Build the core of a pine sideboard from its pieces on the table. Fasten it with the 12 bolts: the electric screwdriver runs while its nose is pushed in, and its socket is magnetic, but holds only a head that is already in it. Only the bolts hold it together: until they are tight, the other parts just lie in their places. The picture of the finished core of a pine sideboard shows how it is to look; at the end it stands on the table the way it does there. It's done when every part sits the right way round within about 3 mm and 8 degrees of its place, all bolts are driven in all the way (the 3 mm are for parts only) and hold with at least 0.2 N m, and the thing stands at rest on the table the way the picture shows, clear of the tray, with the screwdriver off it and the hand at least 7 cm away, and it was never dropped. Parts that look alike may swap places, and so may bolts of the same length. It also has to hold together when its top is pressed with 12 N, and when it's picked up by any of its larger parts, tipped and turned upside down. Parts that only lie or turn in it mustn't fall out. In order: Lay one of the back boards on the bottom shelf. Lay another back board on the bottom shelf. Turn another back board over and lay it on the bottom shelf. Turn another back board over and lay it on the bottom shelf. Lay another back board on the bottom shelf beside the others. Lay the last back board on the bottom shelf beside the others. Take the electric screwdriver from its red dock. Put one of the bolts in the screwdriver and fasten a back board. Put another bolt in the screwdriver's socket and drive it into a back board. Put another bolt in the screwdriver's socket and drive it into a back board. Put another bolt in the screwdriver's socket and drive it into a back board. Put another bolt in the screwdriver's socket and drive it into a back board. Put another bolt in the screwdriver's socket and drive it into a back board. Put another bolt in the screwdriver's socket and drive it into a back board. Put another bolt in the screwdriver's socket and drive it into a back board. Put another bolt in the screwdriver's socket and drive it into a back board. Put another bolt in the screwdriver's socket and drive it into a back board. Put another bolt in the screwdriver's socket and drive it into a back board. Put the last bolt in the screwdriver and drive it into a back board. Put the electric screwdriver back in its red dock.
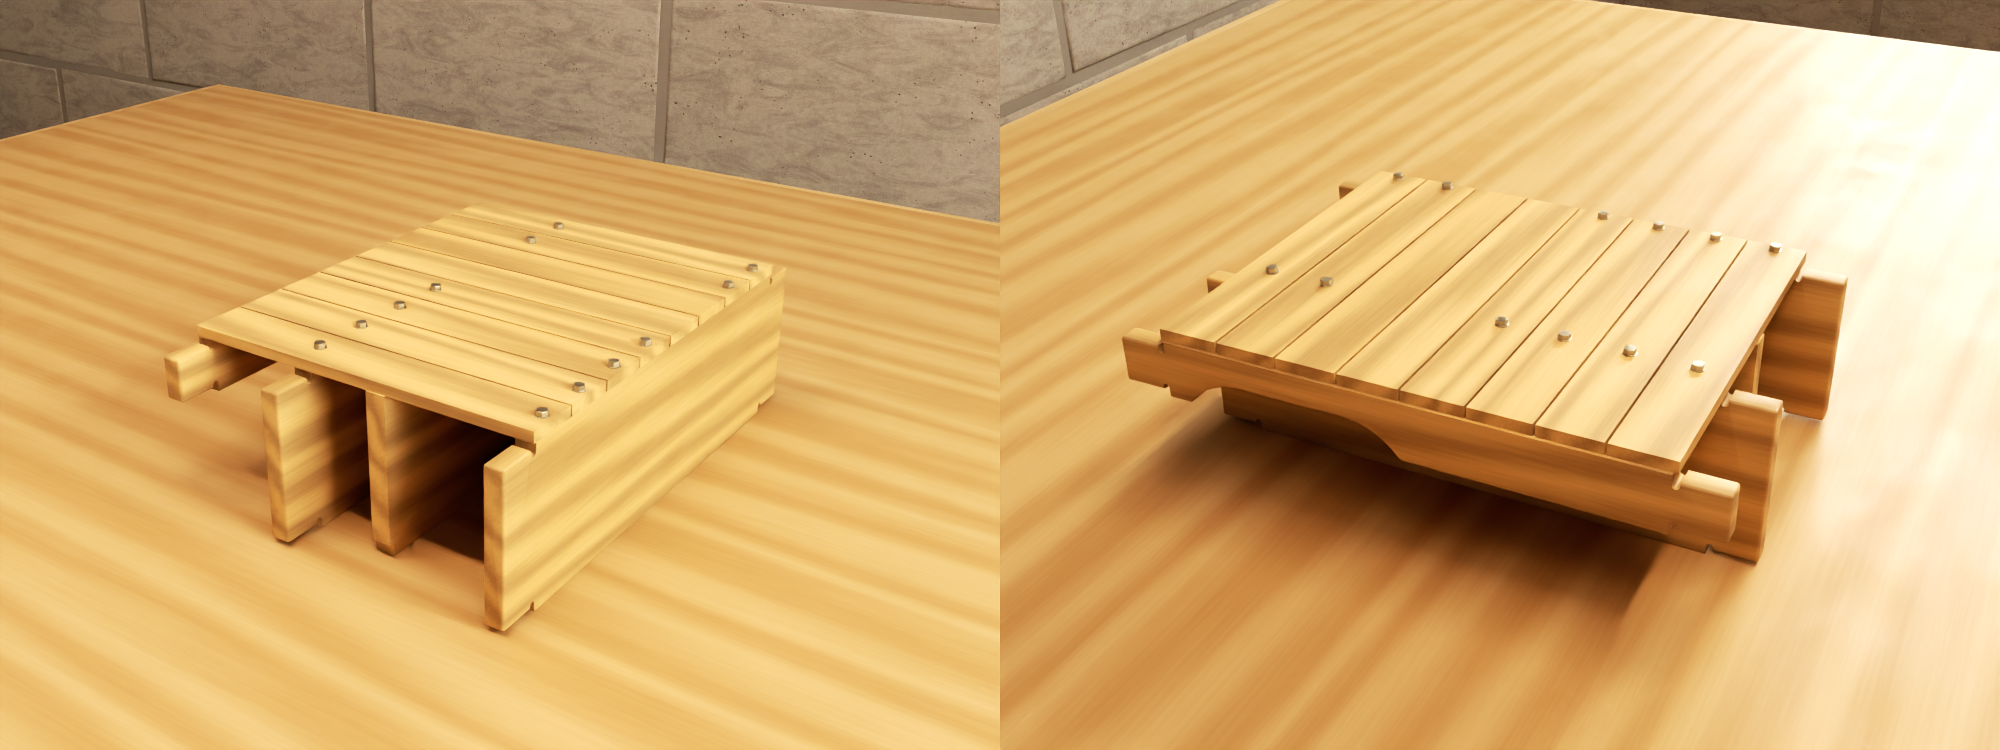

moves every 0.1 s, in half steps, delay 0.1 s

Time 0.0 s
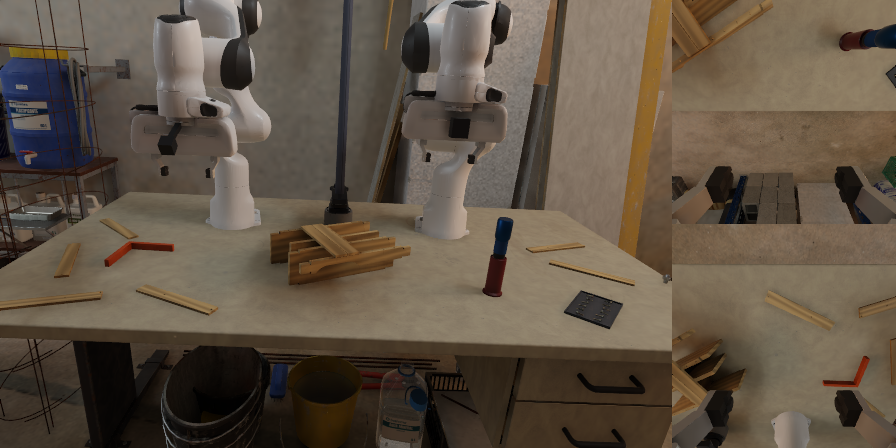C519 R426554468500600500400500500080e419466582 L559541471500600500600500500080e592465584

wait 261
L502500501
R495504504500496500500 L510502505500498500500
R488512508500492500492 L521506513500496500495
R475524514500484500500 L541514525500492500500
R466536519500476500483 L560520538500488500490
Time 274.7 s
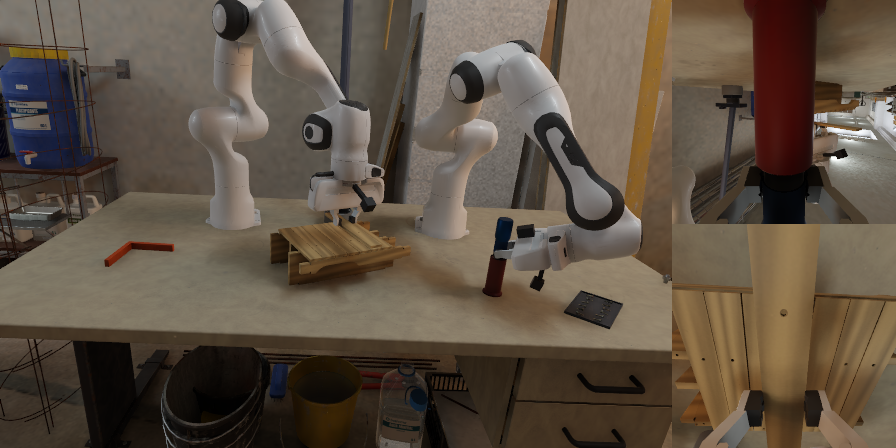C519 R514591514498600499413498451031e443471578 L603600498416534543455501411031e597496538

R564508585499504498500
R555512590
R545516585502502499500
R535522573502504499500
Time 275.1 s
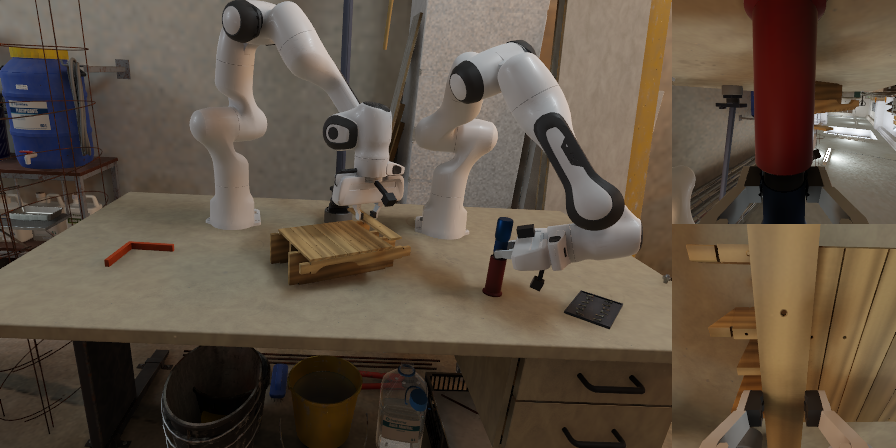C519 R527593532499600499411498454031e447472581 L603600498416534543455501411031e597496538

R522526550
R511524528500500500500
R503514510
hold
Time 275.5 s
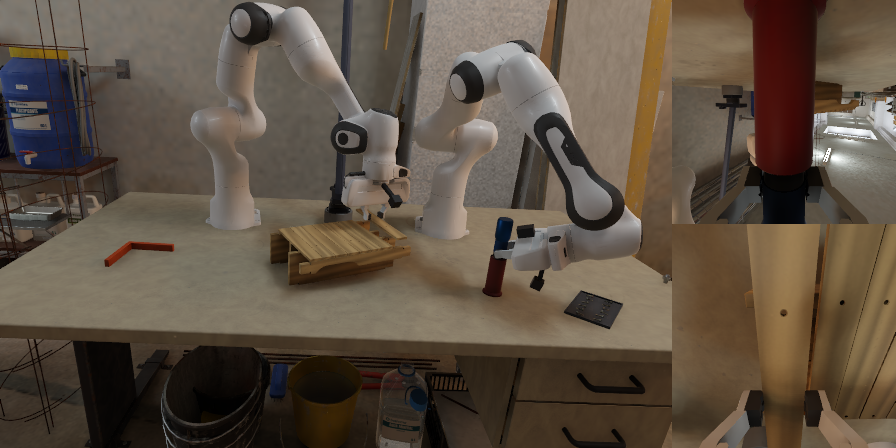C519 R531598542498600500411498455031e450473581 L603600498416534543455501411031e597496538

hold
hold
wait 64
R498502501
R495506497499500498500
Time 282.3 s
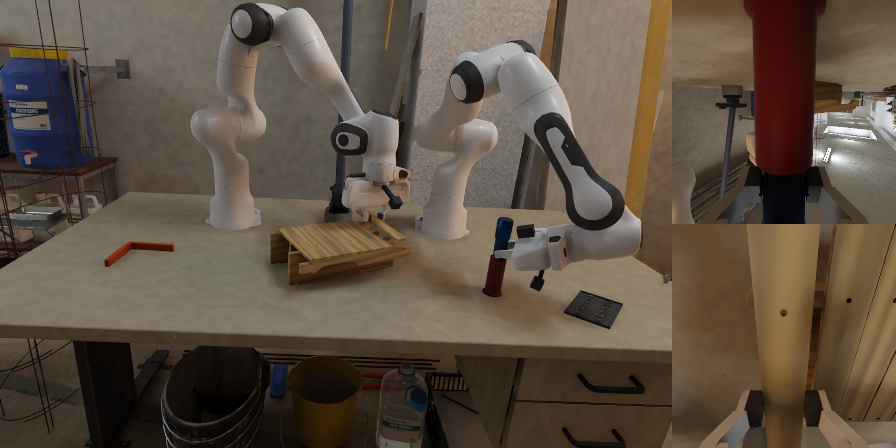C519 R531598542498600500411498455031e450473581 L603600498416534543455501411031e597496538

R491510492497500497500
R489514491497498497500
R489518493497498497500e506502500
R494516495
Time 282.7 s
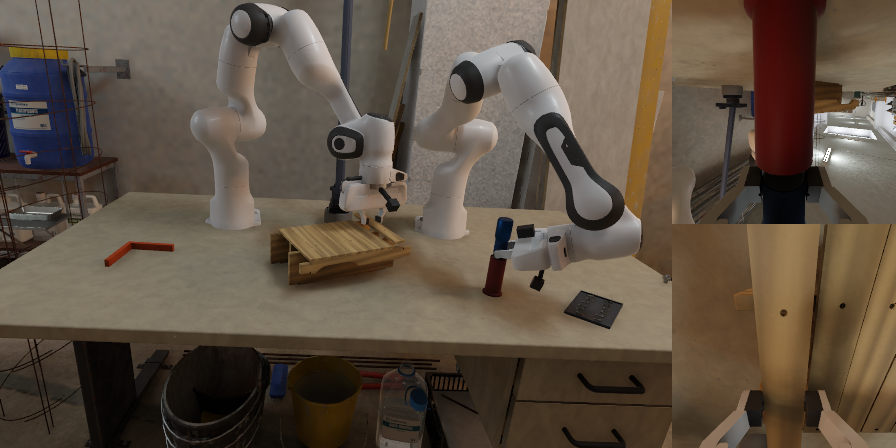C519 R529601540501600498411500454031e450473581 L603600498416534543455501411031e597496538

R500514500
R500508500
R498506501
hold
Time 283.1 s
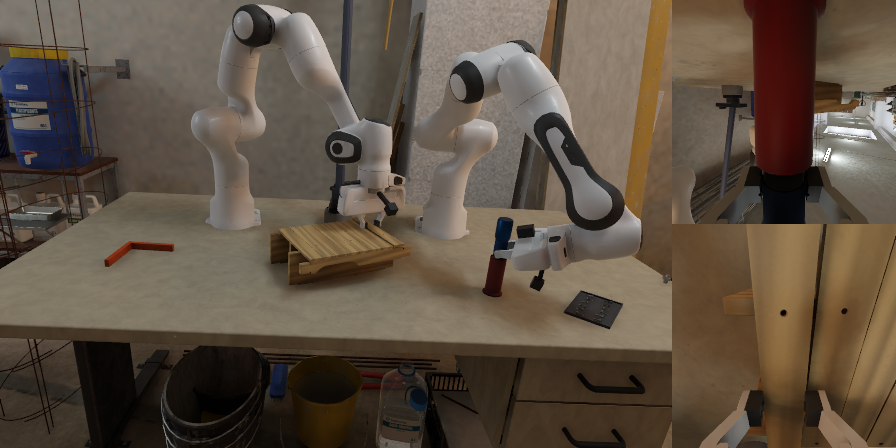C519 R529603540501600497411500454031e452474580 L603600498416534543455501411031e597496538

R499502498
R499502498
R499502498500500500514
R500502500500500500509
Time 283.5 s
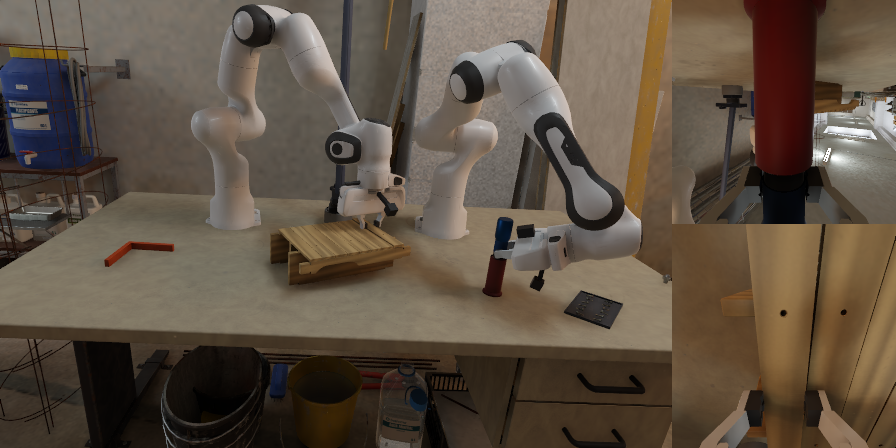C519 R529603540501600497411500454031e452474580 L603600498416534543455501411031e597496538

hold
hold
hold
hold
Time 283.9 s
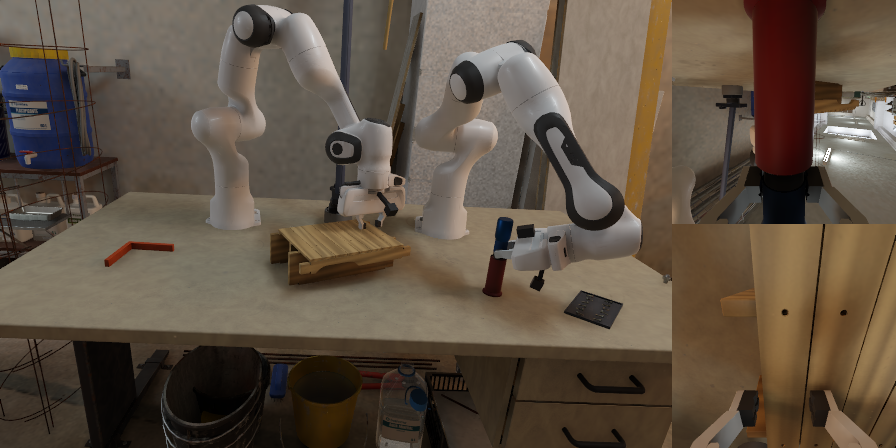C519 R529603540501600497411499454040e452474580 L603600498416534543455501411031e597496538

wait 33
R500496500 L500492500
R500486500500500500505 L500478500
R501466498499496498500 L500456500
R501448498500490500506 L502438499
R500436494502482499500 L501418498e499458538
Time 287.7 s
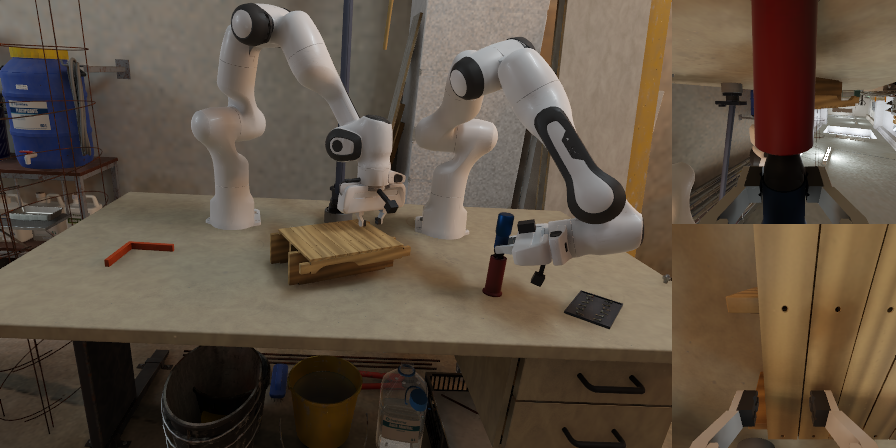C519 R529598540501600497412500452046e448472583 L603593498416534543455501411031e597491542

R503432489502472499505 L499402498
R501430483501466502500 L488400502498498501500
R503428482501464502504 L474406504498492501500
R503428476500464500500 L444432509501486502500
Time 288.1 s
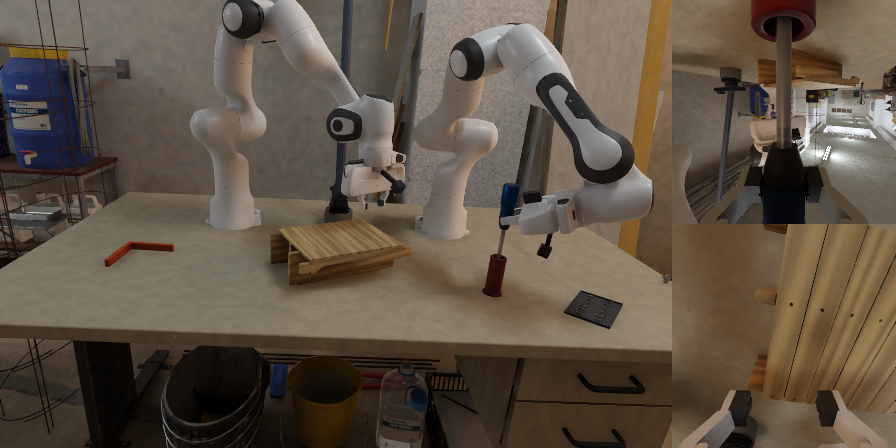C519 R529584537501600498425500434054e441468588 L601574498415534541457500410031e598479555

R502430472502464501505 L416464513501480502500
R502432472502464501500 L398488516501476502500
R504430472501466502500 L394494516500472500500
R504430472501466502500 L394494516499472498500
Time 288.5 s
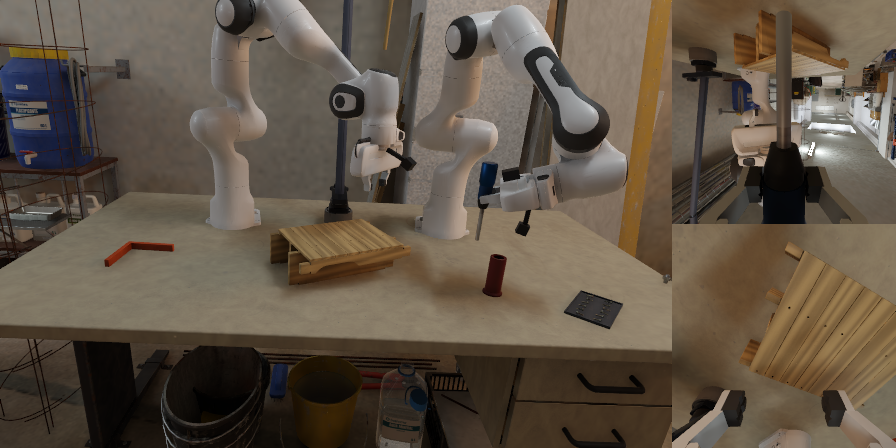C519 R529569531501600499445500416060e437466590 L583567501410533528471501404031e598470571

R503432470500466500500 L394494516498472499500
R502436466500466500500 L395492513498472499500
R504434465501464502500 L396492515499474498500
R505434463501464502500 L395492518499474498500
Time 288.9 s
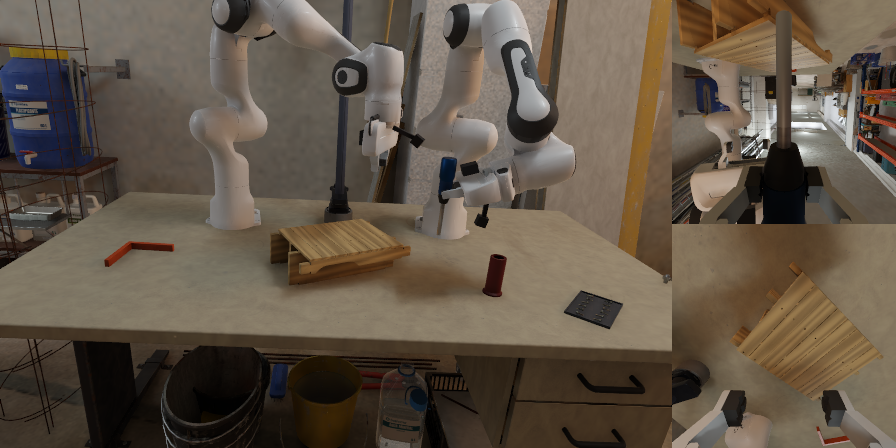C519 R530554525501600499470500405060e436466590 L560565504406533509491501400031e601464587

R505436461500466500500 L395492518499472498500e519492555
R504438459500466500500 L403494517499474498500
R504440459501466502500 L415496516500478500500
R505448461501468502500 L438504510500482500500
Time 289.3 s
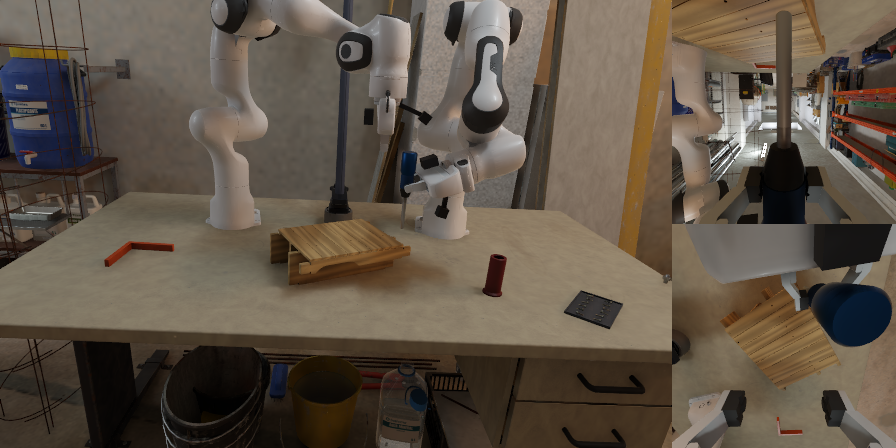C519 R531540516501600500497500400060e437467588 L538564507406534492509501400031e603463595

R503456463500472500500 L466512506498488499500
R504474472500480500500 L486512502498494499500
R503496482498488501500 L496506499
R500508494498494501500 L499502498
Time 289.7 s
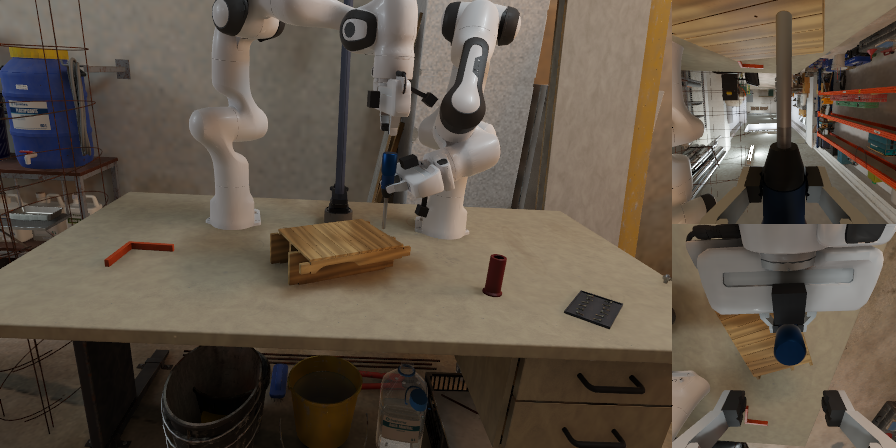C519 R532532509500600500516500401060e439468584 L531566509407534485517500401031e601463595

R499504498500498500500
hold
hold
hold
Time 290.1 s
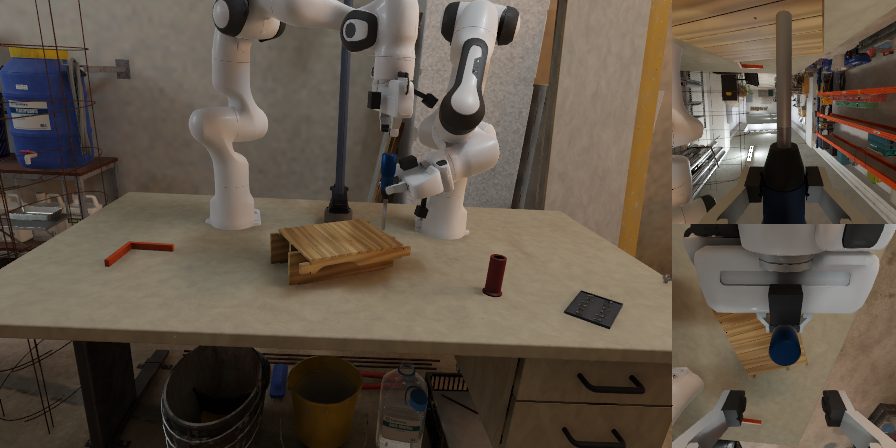C519 R532533509500600500517500401060e439468584 L531566508407534485517500401031e601463595

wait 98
R502506499
R502516499
R504536501
R507554502
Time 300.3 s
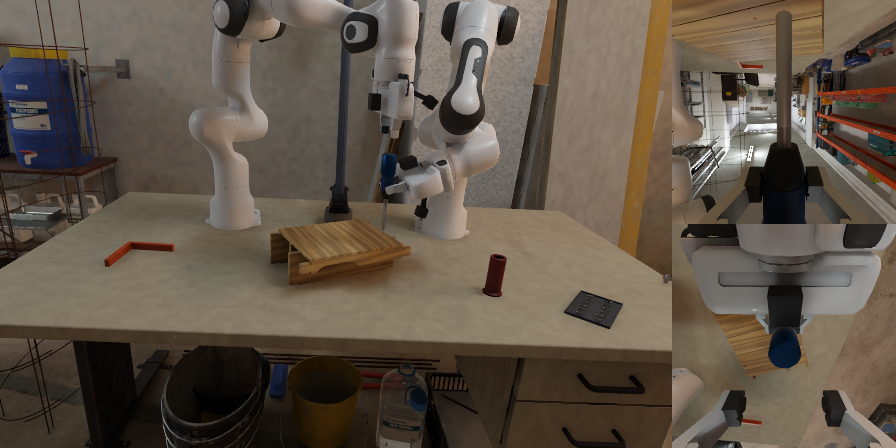C519 R532535509500600500517500401060e440468584 L531566508407534485517500401031e601463595

R507566502501500502500
R504560499
R500548500
R500534500
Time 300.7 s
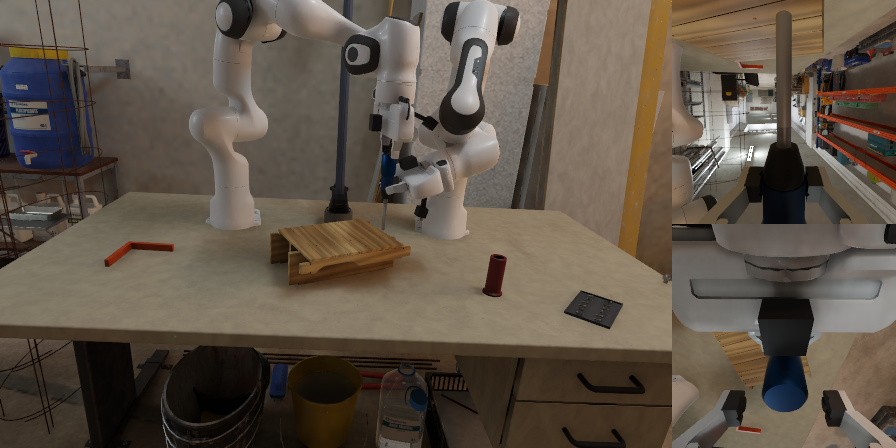C519 R533548509499600500517500401060e442470581 L531566508407534485517500401031e601463595

R500526500
R500518500
R500510500
hold
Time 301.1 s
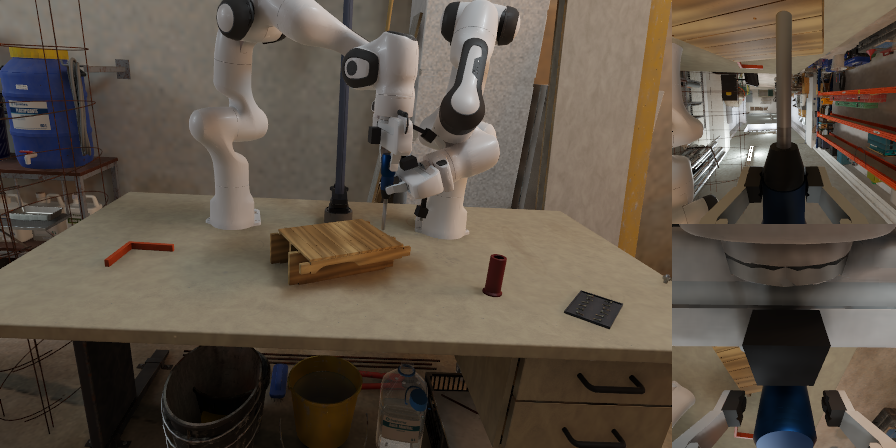C519 R533553509499600500517500401060e443470580 L531566508407534485517500401031e601463595

R500502500
R500500500500500500460
R500500500500500500460
R500500500500500500460
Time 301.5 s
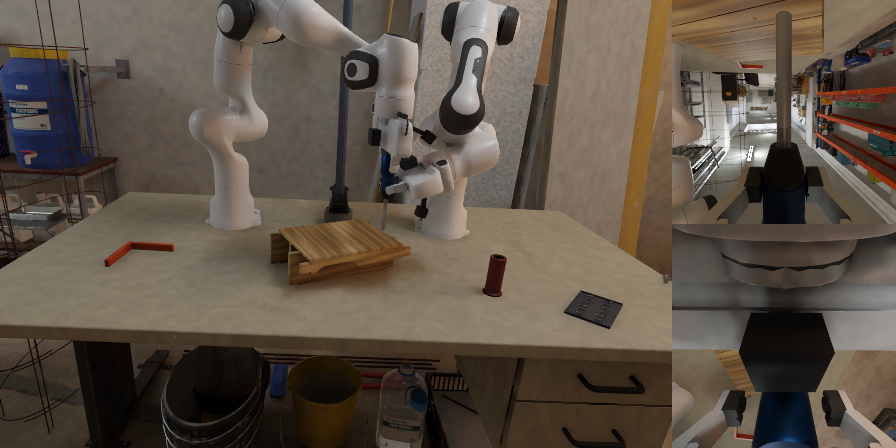C519 R533554509499600500517500401051e443470580 L531566508407534485517500401031e601463595

R500500500500500500460
R500500500500500500490
R500500500500500500490
R500500500500500500490
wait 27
L500500500500500500519
hold
